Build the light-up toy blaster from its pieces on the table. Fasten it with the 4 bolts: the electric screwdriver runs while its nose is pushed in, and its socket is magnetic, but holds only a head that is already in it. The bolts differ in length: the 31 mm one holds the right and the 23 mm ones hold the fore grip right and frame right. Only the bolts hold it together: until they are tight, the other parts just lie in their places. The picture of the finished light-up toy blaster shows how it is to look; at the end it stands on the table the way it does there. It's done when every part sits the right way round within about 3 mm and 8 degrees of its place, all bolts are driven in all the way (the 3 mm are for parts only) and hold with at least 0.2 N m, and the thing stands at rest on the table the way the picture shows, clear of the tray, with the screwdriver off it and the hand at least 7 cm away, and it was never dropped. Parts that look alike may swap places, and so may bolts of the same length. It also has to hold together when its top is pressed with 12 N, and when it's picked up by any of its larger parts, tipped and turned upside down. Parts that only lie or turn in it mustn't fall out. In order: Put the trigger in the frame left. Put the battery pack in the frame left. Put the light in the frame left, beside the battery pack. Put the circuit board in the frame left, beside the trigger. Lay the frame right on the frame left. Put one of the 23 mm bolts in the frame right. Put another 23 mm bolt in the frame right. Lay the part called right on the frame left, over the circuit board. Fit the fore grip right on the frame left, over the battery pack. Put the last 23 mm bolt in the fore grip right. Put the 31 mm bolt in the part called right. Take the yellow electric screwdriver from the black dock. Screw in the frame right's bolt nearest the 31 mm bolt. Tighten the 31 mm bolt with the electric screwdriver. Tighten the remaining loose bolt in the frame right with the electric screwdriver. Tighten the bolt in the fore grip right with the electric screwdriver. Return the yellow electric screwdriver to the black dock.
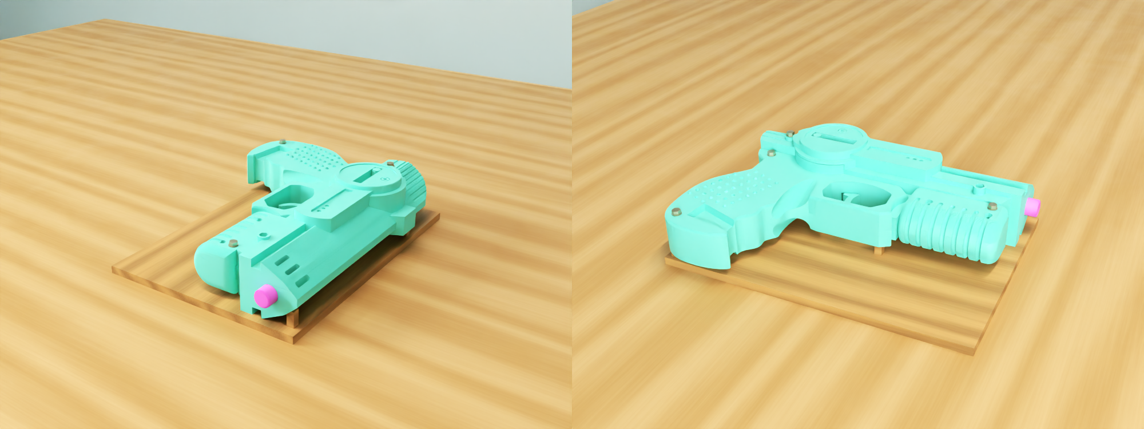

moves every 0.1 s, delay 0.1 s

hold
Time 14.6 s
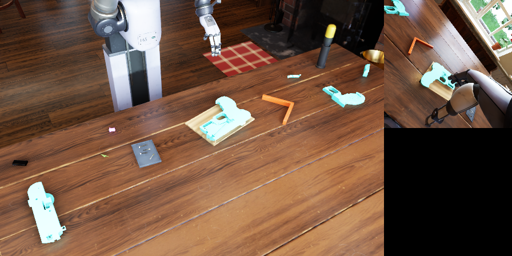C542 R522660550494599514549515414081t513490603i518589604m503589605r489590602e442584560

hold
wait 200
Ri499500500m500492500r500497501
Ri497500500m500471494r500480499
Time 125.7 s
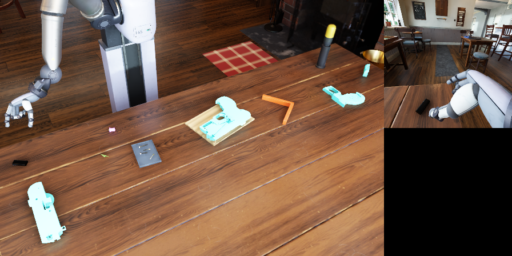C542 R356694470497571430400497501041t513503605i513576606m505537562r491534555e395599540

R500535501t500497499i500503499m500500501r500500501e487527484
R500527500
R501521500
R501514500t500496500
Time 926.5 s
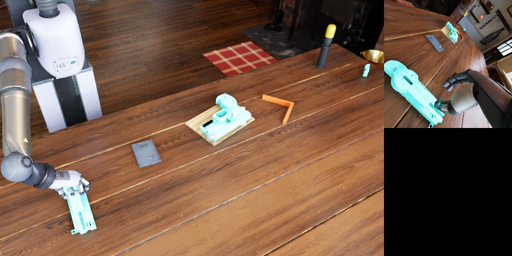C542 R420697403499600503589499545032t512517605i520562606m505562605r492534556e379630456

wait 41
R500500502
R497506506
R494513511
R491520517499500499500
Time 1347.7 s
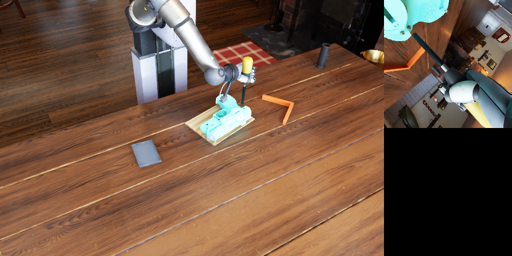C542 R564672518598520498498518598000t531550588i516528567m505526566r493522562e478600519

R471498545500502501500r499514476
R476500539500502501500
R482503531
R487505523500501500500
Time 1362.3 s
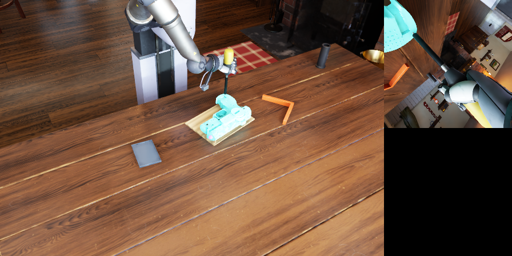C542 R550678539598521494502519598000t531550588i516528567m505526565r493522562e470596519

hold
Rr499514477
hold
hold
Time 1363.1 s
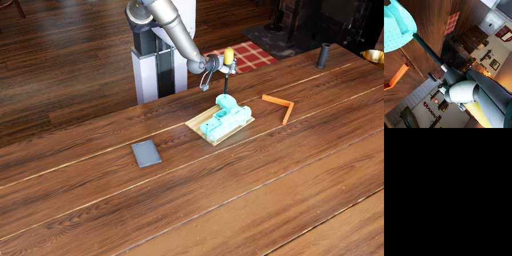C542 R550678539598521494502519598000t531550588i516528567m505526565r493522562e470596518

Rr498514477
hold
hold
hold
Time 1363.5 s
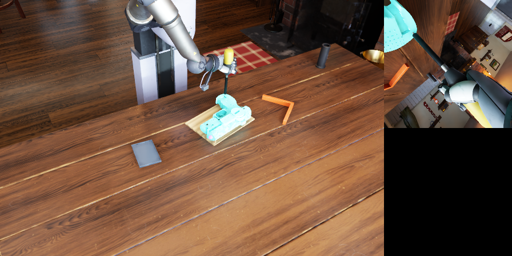C542 R550678539598521494502519598000t531550588i516528567m505526565r493522561e470596518

hold
hold
hold
Rr499514477
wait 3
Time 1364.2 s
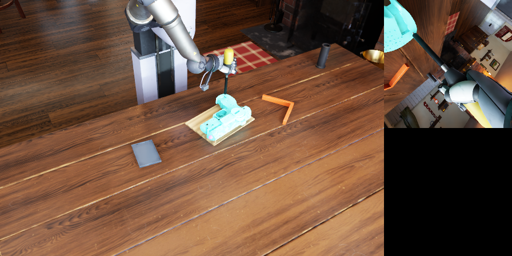C542 R550678539598521494502519598000t531550588i516528567m505526565r493522561e470596518

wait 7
Rr500514477
hold
hold
hold
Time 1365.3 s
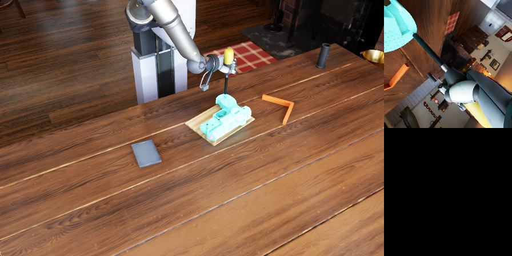C542 R550678539598521494502519598000t531550588i516528567m505526565r493522562e470596518

hold
Rr499514477
hold
R499501501
R499502501500500499500
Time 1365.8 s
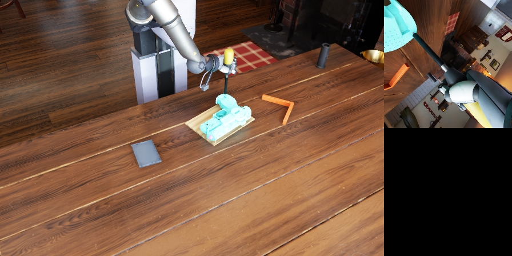C542 R550678539598521494502519598000t531550588i516528567m505526565r493522562e470596518

R499503500
hold
R500503500
hold
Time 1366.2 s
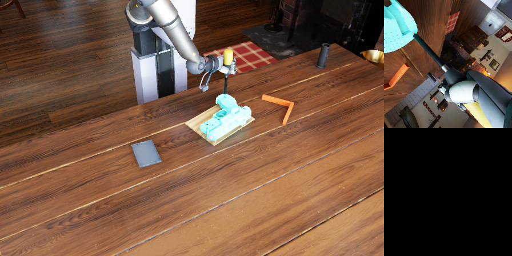C542 R550678539598520494502519598000t531550588i516528567m505526565r493522562e470597518

hold
R500503501
Rr498514477
hold
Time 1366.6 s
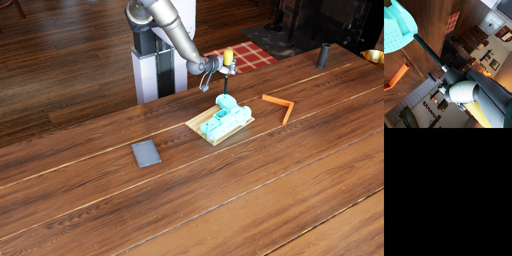C542 R550678539598520494502519598000t531550588i516528567m505526565r493522562e470597518

hold
R500503500
Rr499514477
hold
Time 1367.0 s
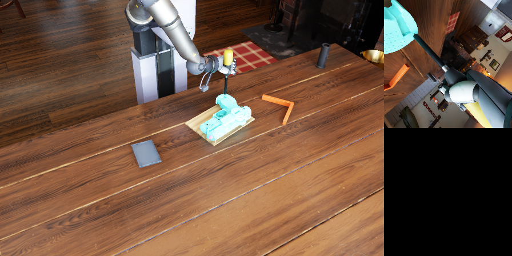C542 R550679539598521494502519598000t531550588i516528567m505526565r493522561e470597518

Rm501509475
hold
hold
hold
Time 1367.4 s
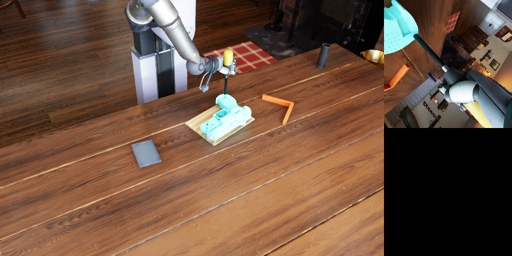C542 R550679539598521494502519598000t531550588i516528567m505526565r493522561e470597518

hold
hold
hold
hold
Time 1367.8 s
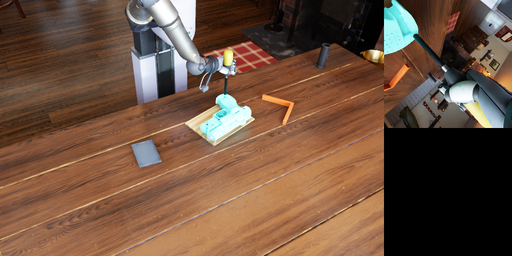C542 R550679539598521494502519598000t531550588i516528567m505526565r493522561e470597518

hold
Rr500514477
hold
hold
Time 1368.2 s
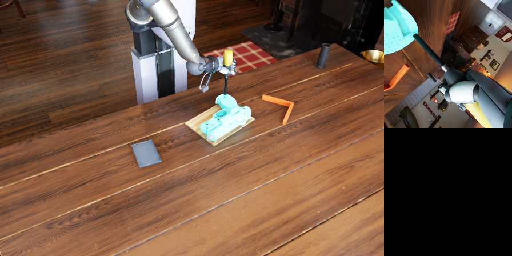C542 R550679539598520494502519598000t531550588i516528567m505526565r493522561e470597518

Rm500509475
Rr499514477
hold
hold
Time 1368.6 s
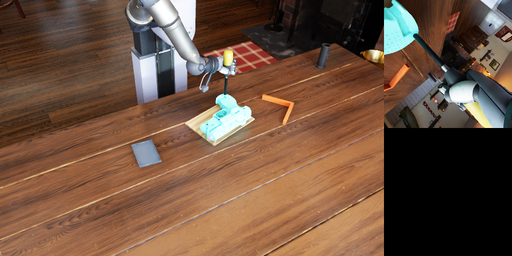C542 R550679539598520494502519598000t531550588i516528567m505526565r493522562e470598518

hold
hold
hold
Ri501509474
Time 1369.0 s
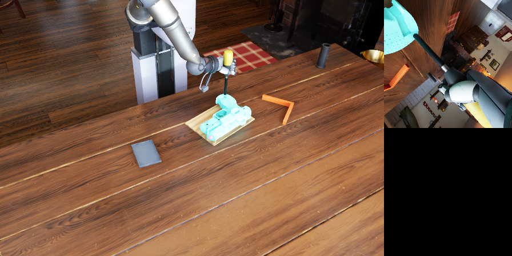C542 R550679539598520494502519598000t531550588i516528567m505526565r493522562e470598518

hold
hold
hold
hold
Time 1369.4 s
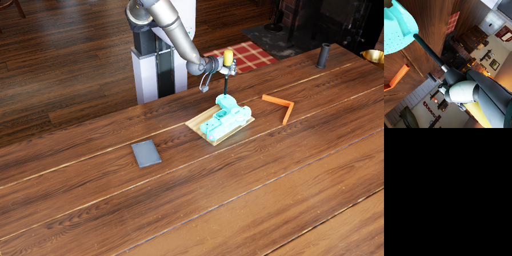C542 R550679539598520494502519598000t531550588i516528567m505526565r493522561e470598518

hold
hold
Rr498514477
hold
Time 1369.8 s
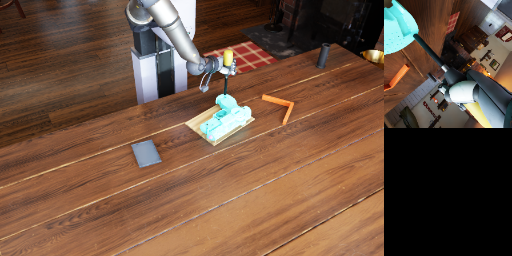C542 R550679539598520494502519598000t531550588i516528567m505526565r493522561e470598518

hold
hold
Rr499514477
hold
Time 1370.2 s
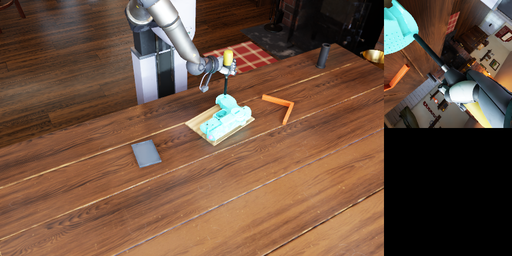C542 R550679539598520494502519598000t531550588i516528567m505526565r493522561e470598518

hold
hold
hold
hold
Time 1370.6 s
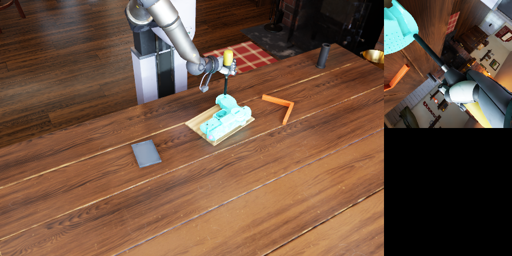C542 R550679539598520494502519598000t531550588i516528567m505526565r493522561e470598518

Ri500509474
hold
hold
hold
